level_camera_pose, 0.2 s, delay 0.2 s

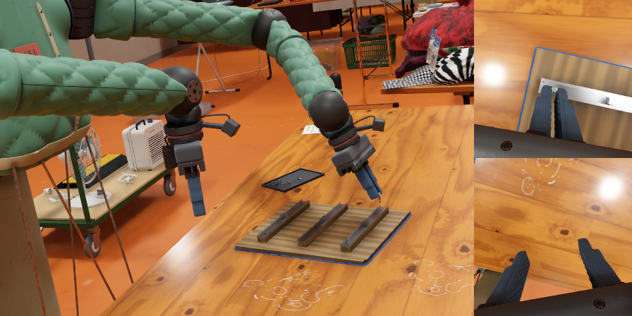R -140 434 1207, 0 100 0, 13 0 -99, 60. L 222 570 1488, 37 92 -16, -53 7 -84, 6. Camera 635, -4 29 96, 99 15 0
R465608552500600500513500401060 L556642622537592484447507416006

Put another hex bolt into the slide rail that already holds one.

R465608552500600499513499401060 L555643622537592484447507416000
